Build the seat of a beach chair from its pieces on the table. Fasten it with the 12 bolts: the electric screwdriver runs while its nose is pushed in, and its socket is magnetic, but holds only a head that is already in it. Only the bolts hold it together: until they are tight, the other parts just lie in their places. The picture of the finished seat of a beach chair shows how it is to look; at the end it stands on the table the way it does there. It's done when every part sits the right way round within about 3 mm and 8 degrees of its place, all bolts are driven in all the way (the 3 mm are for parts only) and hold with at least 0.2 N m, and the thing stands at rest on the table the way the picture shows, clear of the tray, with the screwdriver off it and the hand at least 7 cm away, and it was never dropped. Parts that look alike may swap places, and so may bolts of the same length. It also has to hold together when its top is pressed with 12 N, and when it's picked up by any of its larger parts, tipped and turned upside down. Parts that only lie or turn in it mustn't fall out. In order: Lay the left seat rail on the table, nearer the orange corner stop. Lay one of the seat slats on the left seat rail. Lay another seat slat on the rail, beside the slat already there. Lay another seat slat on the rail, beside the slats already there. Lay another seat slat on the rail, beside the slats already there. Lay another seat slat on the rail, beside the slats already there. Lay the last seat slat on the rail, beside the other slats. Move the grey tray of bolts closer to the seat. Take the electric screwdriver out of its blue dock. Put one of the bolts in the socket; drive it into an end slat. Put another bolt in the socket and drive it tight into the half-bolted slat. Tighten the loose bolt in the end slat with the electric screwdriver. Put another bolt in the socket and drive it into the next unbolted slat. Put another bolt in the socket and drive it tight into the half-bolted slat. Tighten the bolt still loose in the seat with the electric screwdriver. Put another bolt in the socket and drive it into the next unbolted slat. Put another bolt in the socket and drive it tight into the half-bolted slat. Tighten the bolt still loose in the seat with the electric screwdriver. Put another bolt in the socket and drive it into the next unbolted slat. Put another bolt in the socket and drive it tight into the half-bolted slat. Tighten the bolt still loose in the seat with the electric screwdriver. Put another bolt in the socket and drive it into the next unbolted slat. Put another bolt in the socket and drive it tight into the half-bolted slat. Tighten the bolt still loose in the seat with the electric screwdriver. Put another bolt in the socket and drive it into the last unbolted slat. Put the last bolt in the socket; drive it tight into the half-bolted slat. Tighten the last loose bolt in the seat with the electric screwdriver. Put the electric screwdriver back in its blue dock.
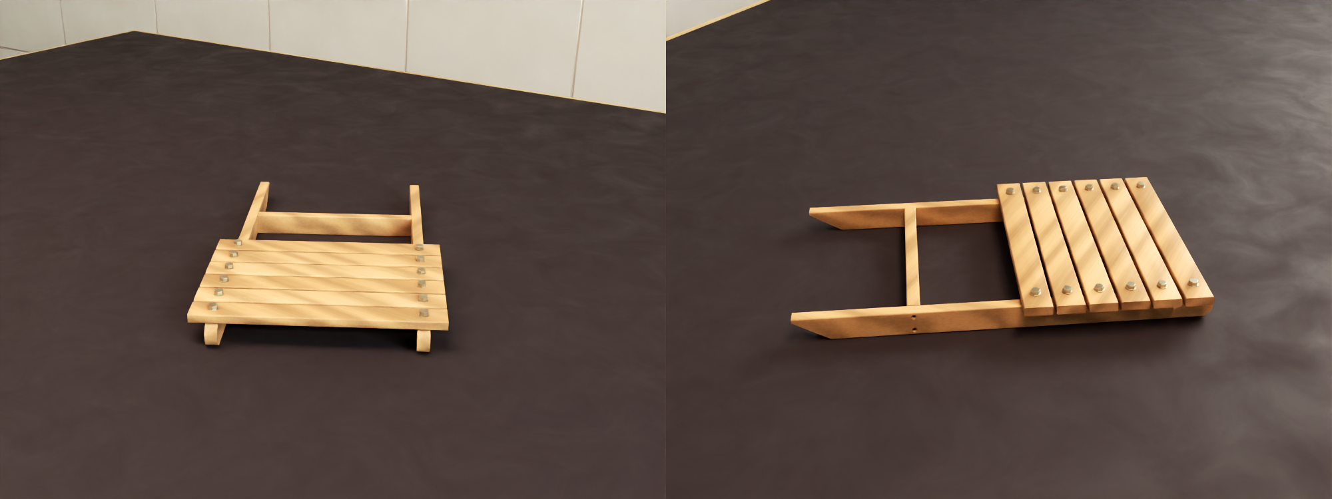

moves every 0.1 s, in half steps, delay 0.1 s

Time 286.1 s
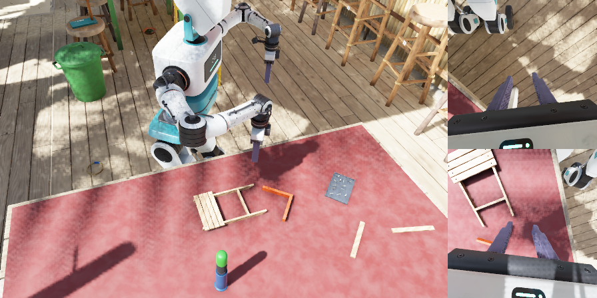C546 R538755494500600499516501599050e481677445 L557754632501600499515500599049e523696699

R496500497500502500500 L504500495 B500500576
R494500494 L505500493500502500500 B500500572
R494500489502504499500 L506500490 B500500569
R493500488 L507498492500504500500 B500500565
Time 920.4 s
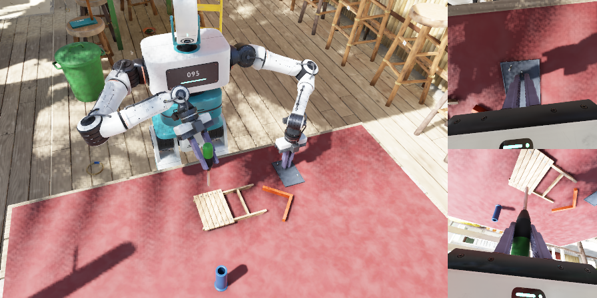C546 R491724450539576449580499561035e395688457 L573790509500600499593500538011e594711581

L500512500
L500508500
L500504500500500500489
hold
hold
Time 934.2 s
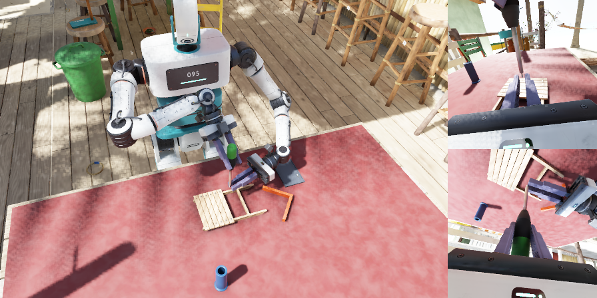C546 R512731457540576449579500561035e418690457 L509768461417514445445500583014e568747572

R474500478501484502500
R473504472504472503500 L498500501502500499500
R478508469505460504500e415500503 L497502499501500497500
R482508467502452504500 L489508492503504489497e514486481
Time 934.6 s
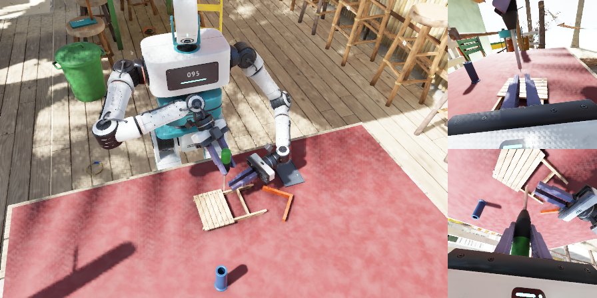C546 R507732451546578457568500573035e406691456 L509768461418515445445500583014e568747572

R483508466499448498500 L472516483510508476507
R481512462498454496500 L459524475518514463490
R478518455497464495500 L447528465523520451495
R475530450498476496500 L447536461525522445489
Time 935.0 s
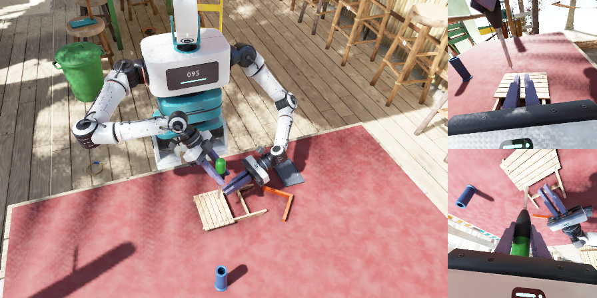C546 R503735443559577476538500592035e389693458 L502772457419537455452502588011e573742563

R468538442499488498500 L450538463524522448500
R471542447e478514510 L457538471521518459500
R477544458 L466538480513510474500
R486536474498500501500 L475536488507504487500
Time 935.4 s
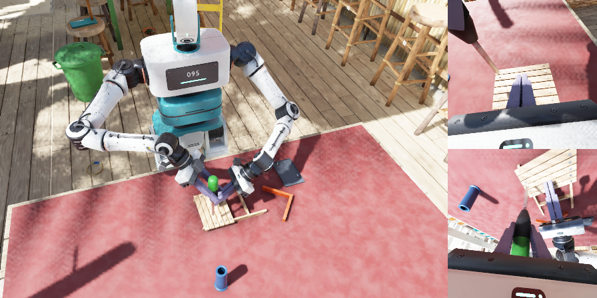C546 R497744431562576481530499595035e382697461 L491780449431569476467501594000e570734535

R493522488 L486530496503502496500
R498510496 L493522499
L499518503
L502518504
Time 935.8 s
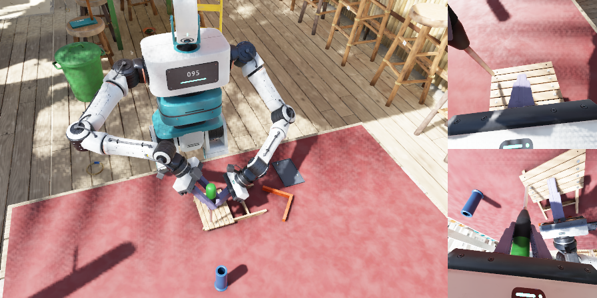C546 R496749429561577481530500595035e381699461 L488785447433571478468500595000e565734531

L503522505
hold
hold
hold
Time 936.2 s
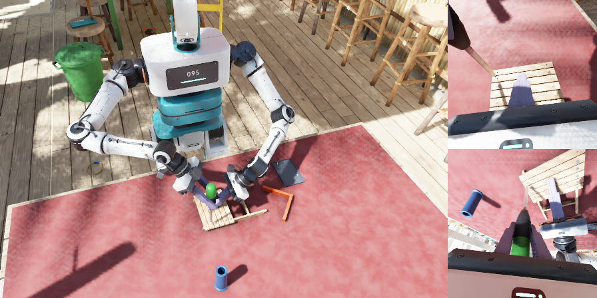C546 R496749429561577480530500595035e381699461 L488785447432570477468501595000e565735531

hold
hold
hold
hold
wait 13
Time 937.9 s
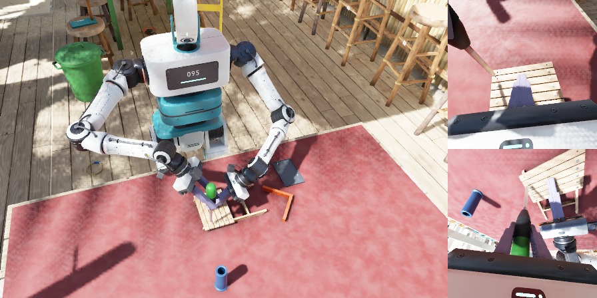C546 R496749429561577480530500595035e381699461 L488785447432570477468501595000e565735531

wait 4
R499500498
R499504498
R499508498
R500510500
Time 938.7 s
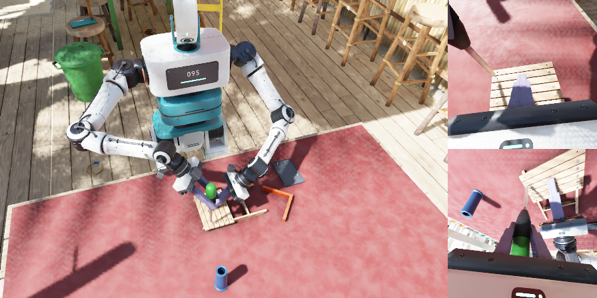C546 R496749429561577480530500595035e381699462 L488785447432570477468501595000e565735531

R500510500
R502508499
R501504497
R499504498
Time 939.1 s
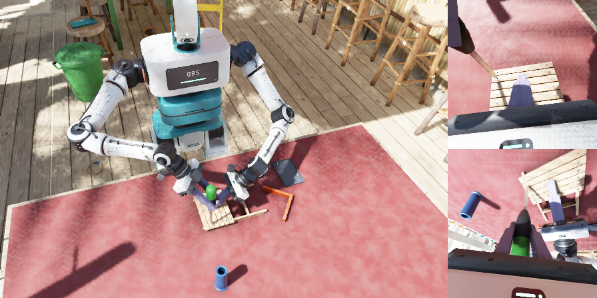C546 R496751429561576480530500595035e381700462 L488785447432570477468501595000e565735531

hold
R500502500
hold
R500500500
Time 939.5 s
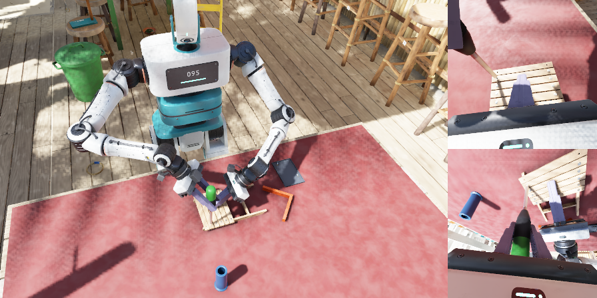C546 R496752429561577480530500595035e381701462 L488785447432570477468501595000e565735531

hold
hold
hold
hold
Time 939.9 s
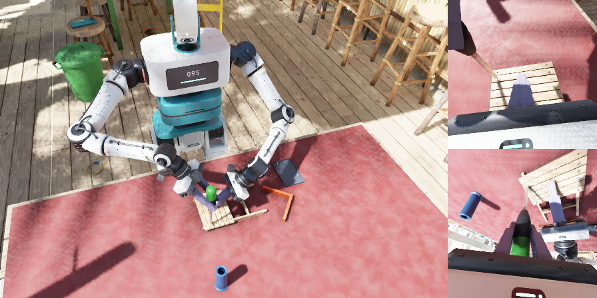C546 R496752429561577480530500595035e381701462 L488785447432570477468501595000e565735531

hold
hold
hold
hold
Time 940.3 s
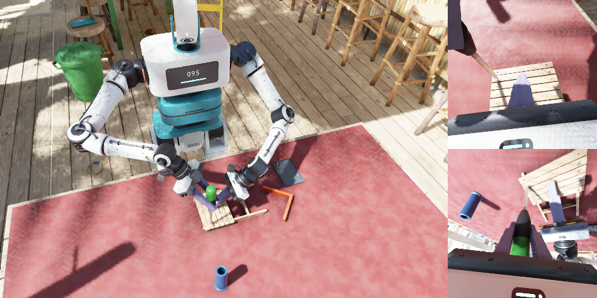C546 R496752429561577480530500595035e381701462 L488785447432570477468501595000e565735531

hold
R499502498
R499504498
R502506499
R502504499
R500504500
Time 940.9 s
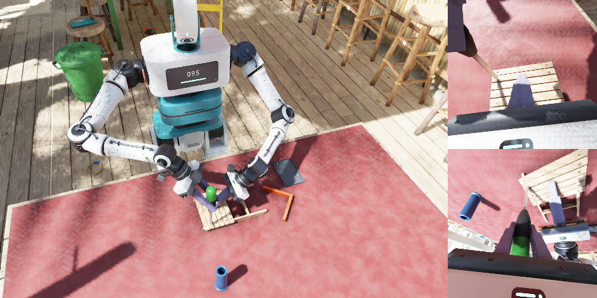C546 R496753429561577480530500595035e381701462 L488785447432570477468501595000e565735531

hold
R500502500
hold
hold
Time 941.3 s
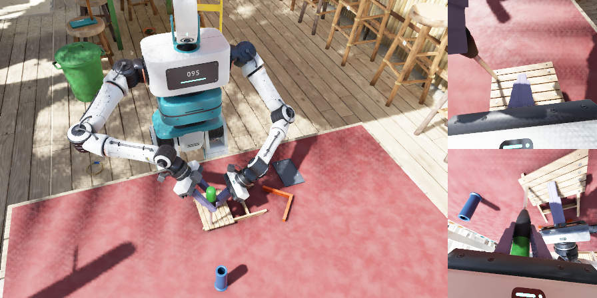C546 R496754429562576480530500595035e381702462 L488785447432570477468501595000e565735531

hold
hold
hold
hold
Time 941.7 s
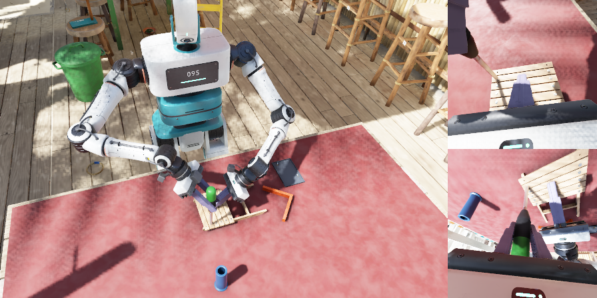C546 R496754429562576480530501595035e381702462 L488785447432570477468501595000e565735531

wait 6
R499500498
R499498498
R499496498
R499494498
R498496496
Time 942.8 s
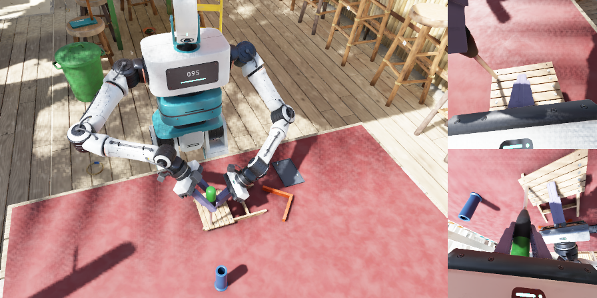C546 R495753429561577480530500595035e381702462 L488785447432570477468501595000e565735531

hold
R499500498
R500502500
hold
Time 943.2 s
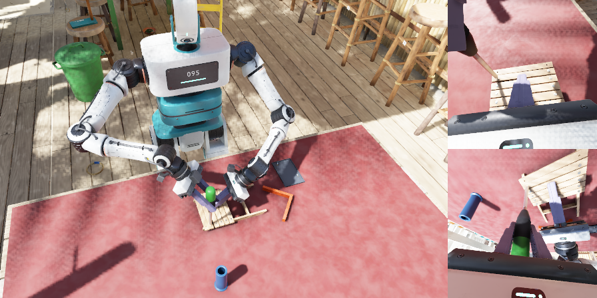C546 R495753429561577480530500595035e381701462 L488785447432570477468501595000e565735531

R502502499
R502504499
hold
hold
R499502498
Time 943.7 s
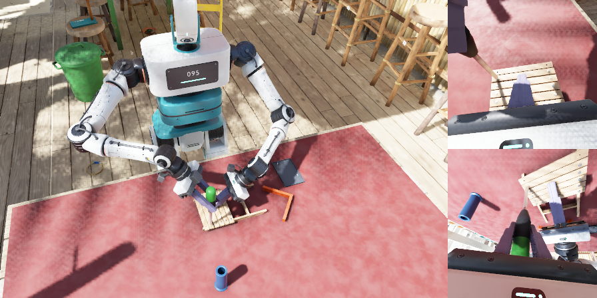C546 R495753429561576480530500595035e381702462 L488785447432570477468501595000e565735531

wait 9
R500502500
R502502499
R503502501
hold
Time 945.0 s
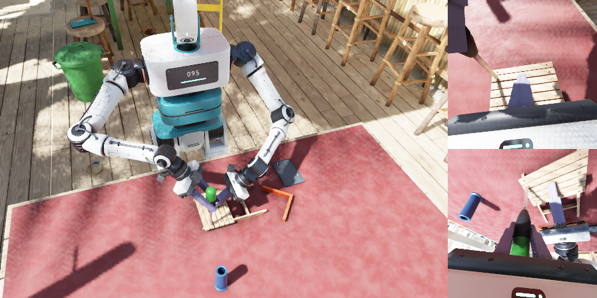C546 R495753429561576480530500595035e381702462 L488785447432570477468501595000e565735531

R503502501
hold
hold
R498502496
